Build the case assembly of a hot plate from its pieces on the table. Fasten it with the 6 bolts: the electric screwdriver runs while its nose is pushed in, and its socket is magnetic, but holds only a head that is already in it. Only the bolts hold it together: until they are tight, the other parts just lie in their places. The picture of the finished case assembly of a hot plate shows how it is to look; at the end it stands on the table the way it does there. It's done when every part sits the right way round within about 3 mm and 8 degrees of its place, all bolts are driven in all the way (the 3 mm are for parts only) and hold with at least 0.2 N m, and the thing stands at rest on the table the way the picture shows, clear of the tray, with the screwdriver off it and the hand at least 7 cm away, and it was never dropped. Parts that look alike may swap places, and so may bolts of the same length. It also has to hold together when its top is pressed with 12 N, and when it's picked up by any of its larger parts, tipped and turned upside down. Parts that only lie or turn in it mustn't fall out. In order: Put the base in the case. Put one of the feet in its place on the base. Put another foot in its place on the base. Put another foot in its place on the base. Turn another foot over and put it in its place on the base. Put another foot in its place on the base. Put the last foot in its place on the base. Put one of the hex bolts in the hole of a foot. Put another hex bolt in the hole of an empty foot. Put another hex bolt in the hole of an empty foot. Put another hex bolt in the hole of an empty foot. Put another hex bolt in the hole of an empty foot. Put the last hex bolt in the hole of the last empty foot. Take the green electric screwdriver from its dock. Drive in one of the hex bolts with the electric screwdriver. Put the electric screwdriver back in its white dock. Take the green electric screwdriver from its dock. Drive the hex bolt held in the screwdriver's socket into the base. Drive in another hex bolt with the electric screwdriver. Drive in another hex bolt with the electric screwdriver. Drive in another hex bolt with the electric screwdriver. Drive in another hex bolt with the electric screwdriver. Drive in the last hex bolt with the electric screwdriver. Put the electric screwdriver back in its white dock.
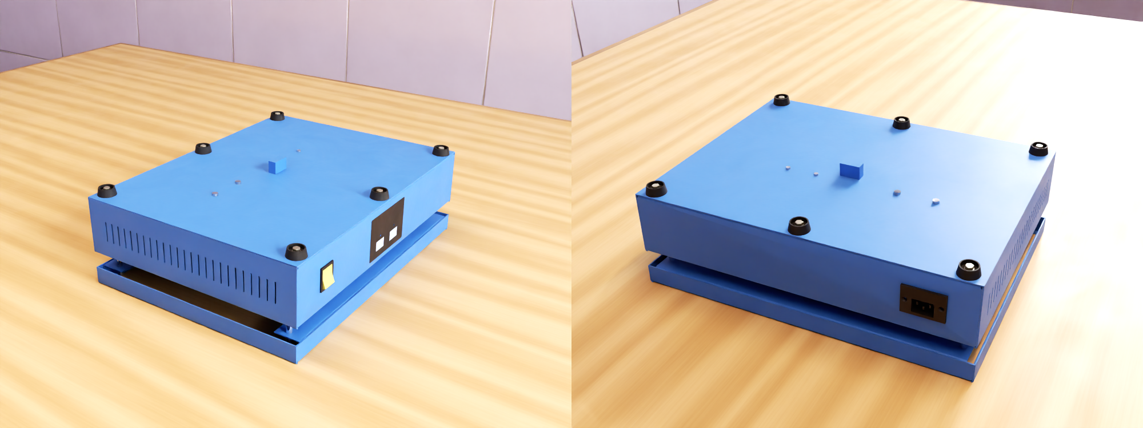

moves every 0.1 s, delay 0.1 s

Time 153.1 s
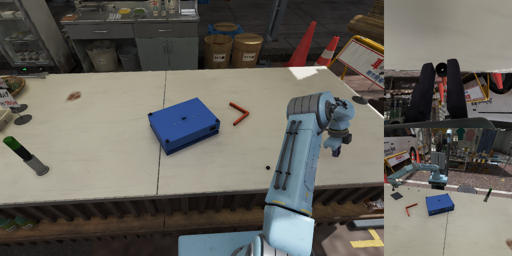C545 R662664373525591466581499559016e586582350

R455483521510496508500
R455482522509496508500
R456482521509496508500
R457481520509496508500
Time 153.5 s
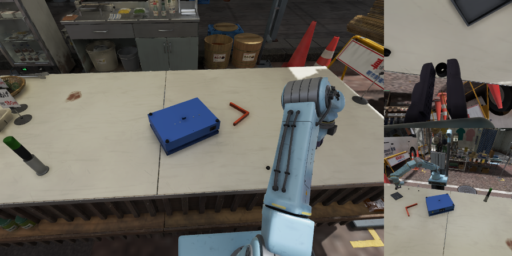C545 R642657382516597481577500564016e577568346

R457480521509496508500
R457481522509496508500
R457483522509496509500
R458484522509496509500
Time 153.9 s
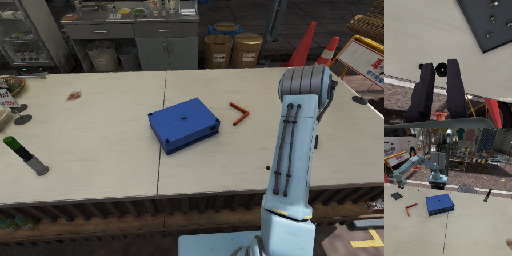C545 R623649391505600495573500569016e570558342

R456486522509496509500
R454489522508496509500
R453494524508496509500
R455499524509496509500
